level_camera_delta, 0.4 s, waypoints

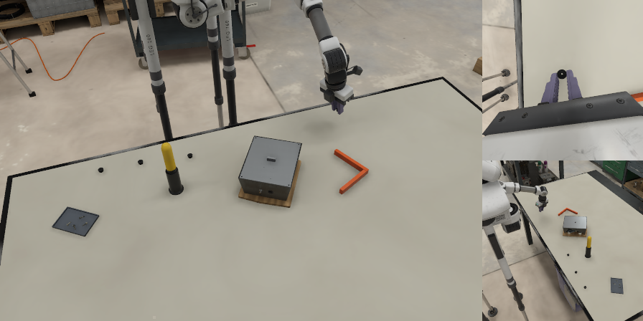R 312 880 1103, 21 97 16, 60 0 -80, 17. Base. Camera 954, -3 72 70, 100 4 0

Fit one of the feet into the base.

R500500500500501500483 B507425501
